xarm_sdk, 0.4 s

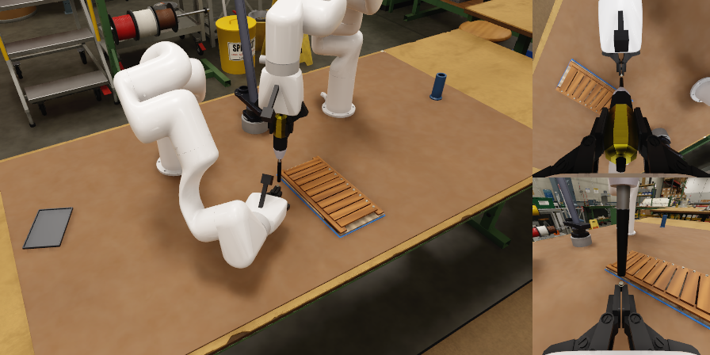R 436 -185 86, -63 75 -18, 76 64 0, 2. L 419 -160 294, -2 0 -100, -78 -63 1, 33. Camera 1213 -668 900, -67 39 -64, 51 86 -1
right.set_servo_cartesian([435.6, -184.9, 85.8, -179.3, -79.7, 129.4])
right.set_gripper_position(18)
left.set_servo_cartesian([419.5, -160.1, 293.7, 179.2, 0.6, -51.0])
left.set_gripper_position(317)

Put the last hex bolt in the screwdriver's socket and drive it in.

right.set_servo_cartesian([430.7, -179.8, 84.7, -178.3, -79.5, 128.2])
right.set_gripper_position(0)
left.set_servo_cartesian([419.2, -160.3, 294.9, 179.2, 0.5, -51.0])
left.set_gripper_position(0)
